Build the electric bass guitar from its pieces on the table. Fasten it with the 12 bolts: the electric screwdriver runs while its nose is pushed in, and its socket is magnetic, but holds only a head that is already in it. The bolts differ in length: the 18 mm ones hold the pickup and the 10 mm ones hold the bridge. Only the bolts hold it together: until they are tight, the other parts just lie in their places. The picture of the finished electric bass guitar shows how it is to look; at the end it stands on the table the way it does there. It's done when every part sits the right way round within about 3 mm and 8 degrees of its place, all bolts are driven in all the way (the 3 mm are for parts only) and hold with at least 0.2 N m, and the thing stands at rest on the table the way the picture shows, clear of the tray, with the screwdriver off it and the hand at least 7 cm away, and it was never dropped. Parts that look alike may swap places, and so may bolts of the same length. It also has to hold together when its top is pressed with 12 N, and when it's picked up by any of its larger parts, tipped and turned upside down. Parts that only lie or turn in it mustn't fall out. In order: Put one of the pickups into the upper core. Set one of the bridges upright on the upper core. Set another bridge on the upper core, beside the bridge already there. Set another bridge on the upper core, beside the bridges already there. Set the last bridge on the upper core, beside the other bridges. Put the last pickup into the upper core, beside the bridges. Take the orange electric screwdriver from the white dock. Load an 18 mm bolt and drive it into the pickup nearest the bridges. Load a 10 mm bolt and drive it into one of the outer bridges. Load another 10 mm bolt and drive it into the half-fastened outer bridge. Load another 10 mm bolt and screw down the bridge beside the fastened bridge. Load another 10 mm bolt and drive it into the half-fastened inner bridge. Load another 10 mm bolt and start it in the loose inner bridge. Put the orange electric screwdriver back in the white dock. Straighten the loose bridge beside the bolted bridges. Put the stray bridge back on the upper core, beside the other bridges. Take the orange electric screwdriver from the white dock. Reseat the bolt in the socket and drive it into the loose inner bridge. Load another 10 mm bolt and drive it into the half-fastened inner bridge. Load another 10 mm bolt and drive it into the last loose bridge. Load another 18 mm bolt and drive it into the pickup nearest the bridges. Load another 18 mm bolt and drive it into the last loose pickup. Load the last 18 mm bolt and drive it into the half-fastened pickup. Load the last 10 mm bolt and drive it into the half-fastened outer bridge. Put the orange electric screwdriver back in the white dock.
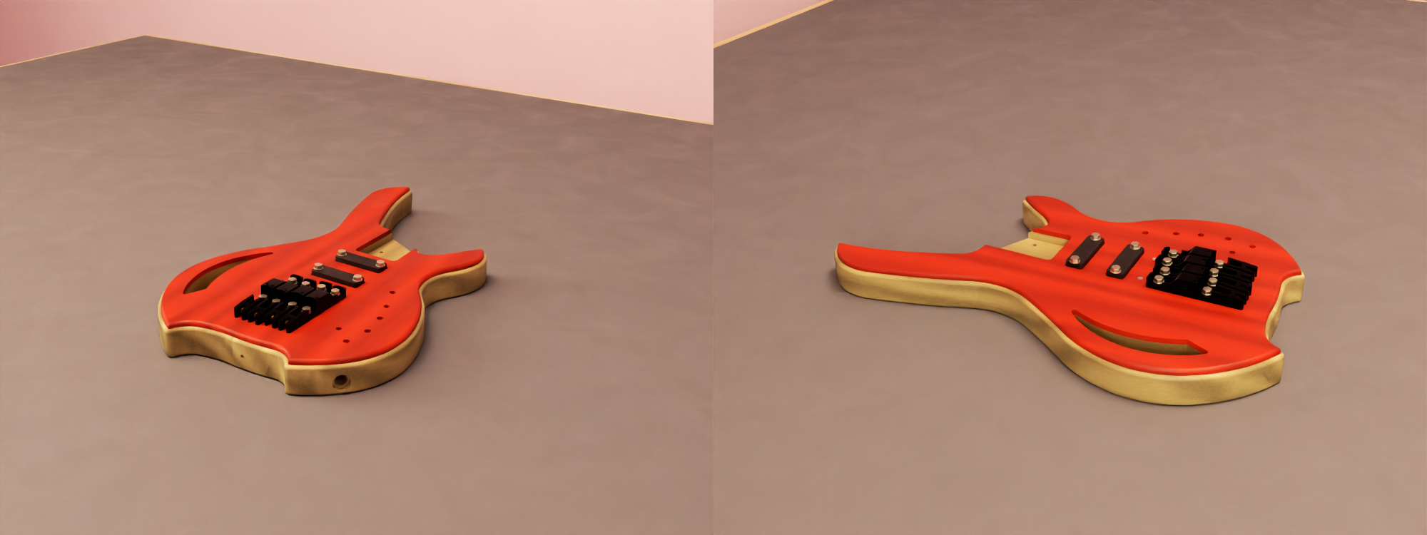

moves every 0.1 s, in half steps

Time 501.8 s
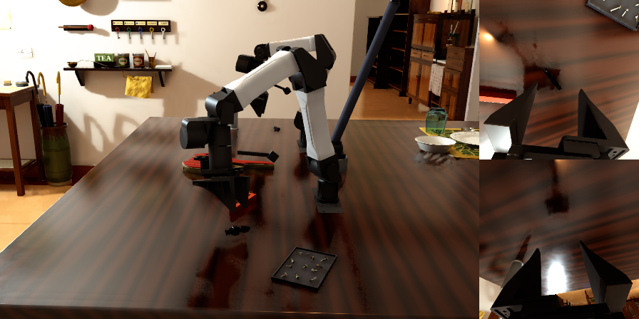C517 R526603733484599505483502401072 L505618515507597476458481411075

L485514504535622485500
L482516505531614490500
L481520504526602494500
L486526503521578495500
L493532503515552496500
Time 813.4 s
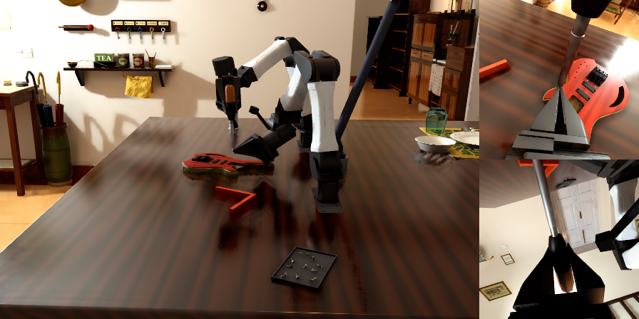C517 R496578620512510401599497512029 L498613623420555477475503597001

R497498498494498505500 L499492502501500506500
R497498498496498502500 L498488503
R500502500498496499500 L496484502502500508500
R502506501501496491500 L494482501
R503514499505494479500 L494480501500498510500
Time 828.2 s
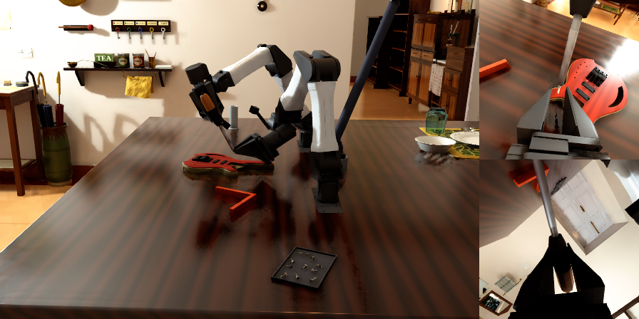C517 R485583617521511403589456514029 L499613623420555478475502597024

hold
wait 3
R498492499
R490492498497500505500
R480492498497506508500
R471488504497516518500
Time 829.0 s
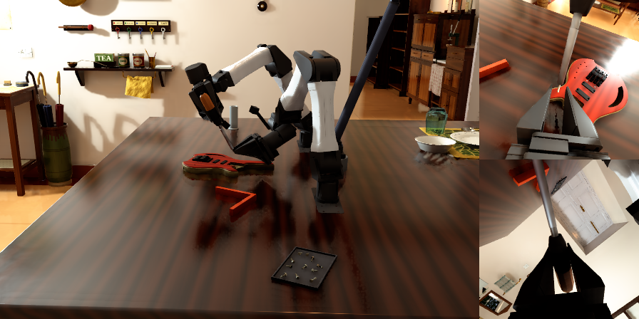C517 R484583617520511403589457513029 L499613623420555478475502597024

R464482514497526529500
R464474531497540539500
R466462545497548549500
R471460556498556555500
R475462561500560556500
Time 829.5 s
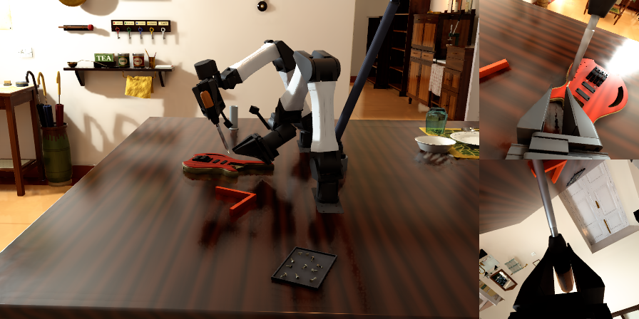C517 R482582623499515401595469494029 L499613623420555478475502597024

R477464562500562556500
R475464561500562556500
R476464559498562555500
R480464557498558552500
R489470548498548545500
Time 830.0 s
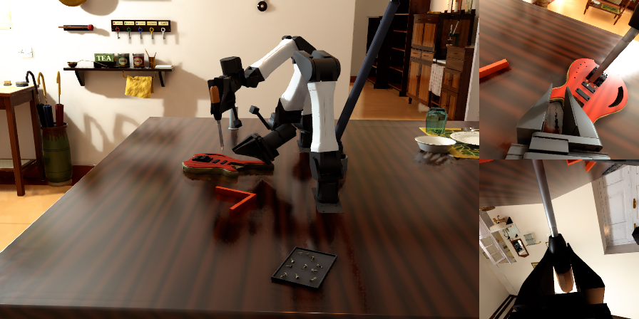C517 R483582634464515408592493463029 L499613623420555478475502597024

R495476538497536537500
R495482528
R490488522
R484486516
R484482509
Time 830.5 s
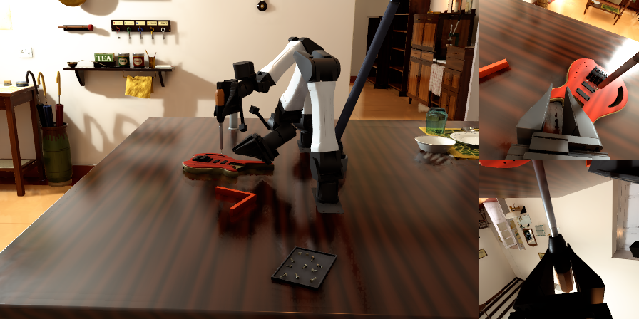C517 R484585641450513415586502449029 L499613623420555478475502597024

R485478504
R487478501
R488478499
hold
hold
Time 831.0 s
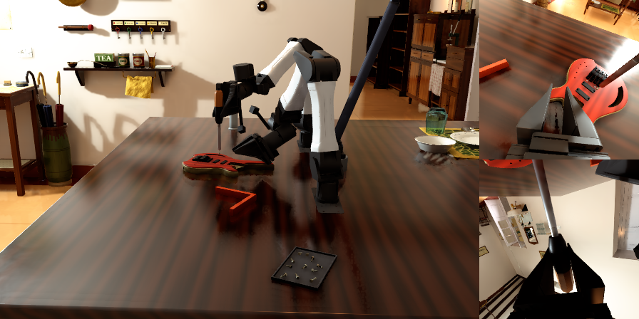C517 R483586642448512415585503448029 L499613623420555478475502597024

hold
hold
hold
hold
hold
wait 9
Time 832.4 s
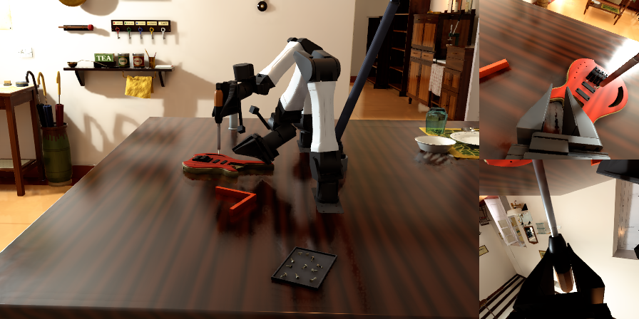C517 R483586642448512415585503448029 L499613623420555478475502597024

hold
hold
hold
hold
hold
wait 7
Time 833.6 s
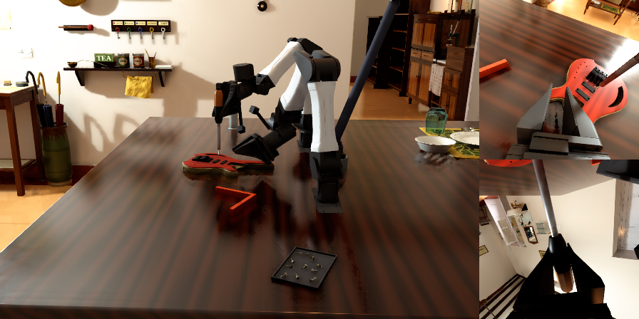C517 R483586642448512415585503448029 L499613623420555478475502597024

hold
hold
hold
hold
hold
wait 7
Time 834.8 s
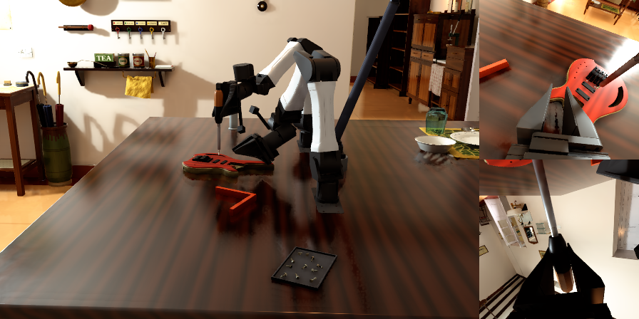C517 R483586642448512415585503448029 L499613623420555478475502597024

hold
hold
hold
hold
hold
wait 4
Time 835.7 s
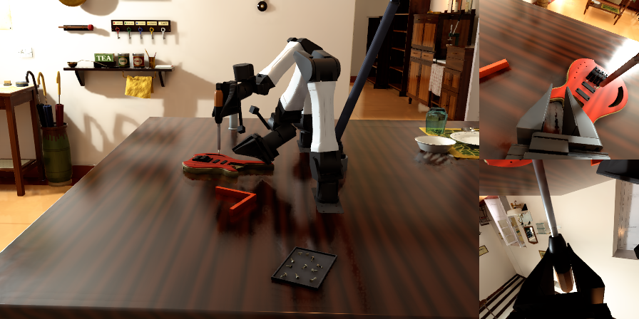C517 R483586642448512415585503448029 L499613623420555478475502597024

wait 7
R496476495
R497478493
R497480491
R497482491
R496484492
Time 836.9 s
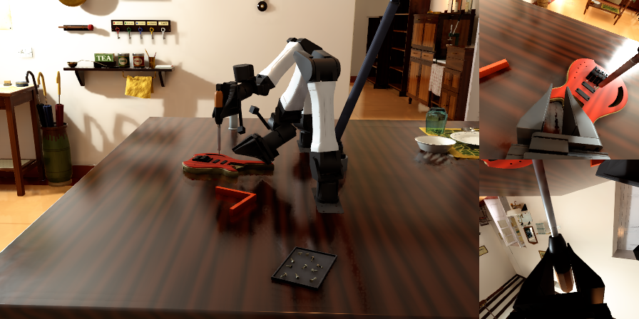C517 R484587641449512415586503449029 L499613623420555478475502597024

R493484495
R490484500494502513500
R489484502
R491482503
hold
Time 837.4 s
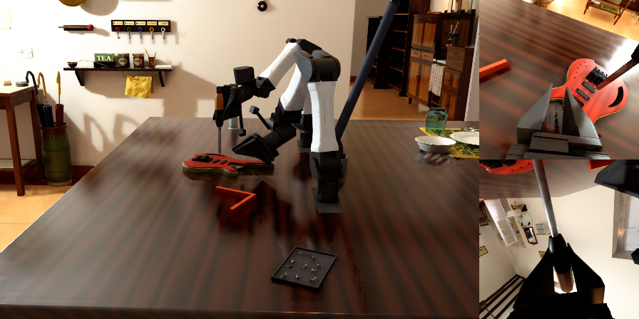C517 R483589642448512415586503448029 L499613623420555478475502597024

R490476500
hold
hold
hold
hold
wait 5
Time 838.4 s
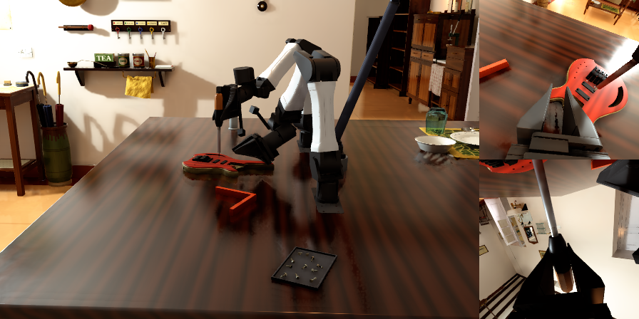C517 R483589642448511415585503448029 L499613623420555478475502597024

hold
hold
hold
hold
hold
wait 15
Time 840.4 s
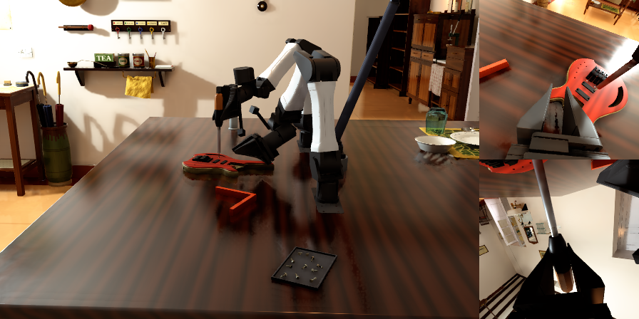C517 R483589642448511415585503448029 L499613623420555478475502597024

hold
hold
hold
hold
hold
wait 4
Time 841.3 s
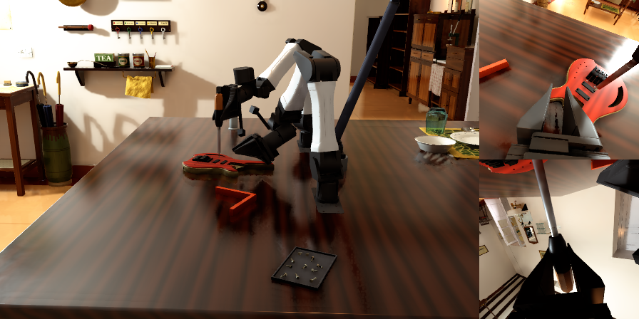C517 R483589642448511415585503448029 L499613623420555478475502597024

hold
hold
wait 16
R492476497
hold
R491480499
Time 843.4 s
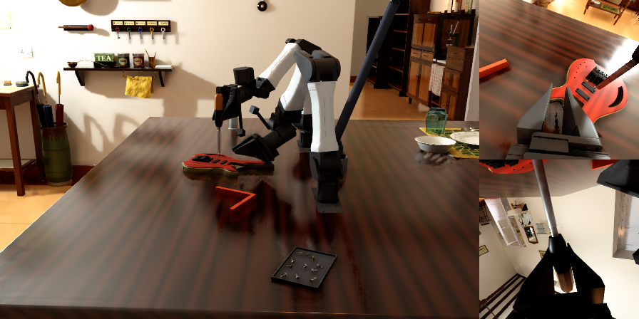C517 R483589642448511415585503448029 L499613623420555478475502597024

R490480500
R490482500
R493482500
R494482498
R495482497
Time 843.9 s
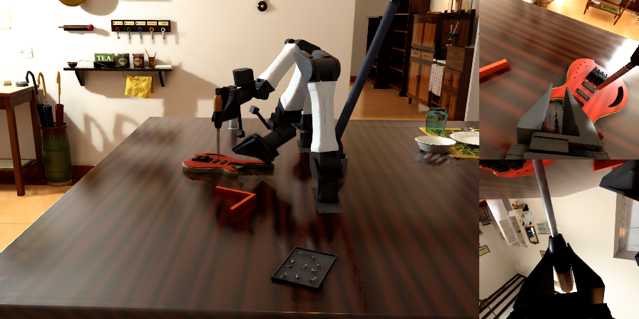C517 R482590643447512416585503447029 L499613623420555478475502597024

R496482495
R495482494
R495484494
R495486494
R495486494
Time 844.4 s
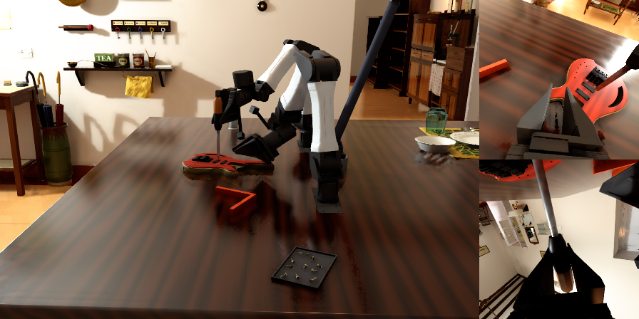C517 R482592643448512416585503448029 L499613623420555478475502597024

R495486494
hold
R495480494
hold
hold
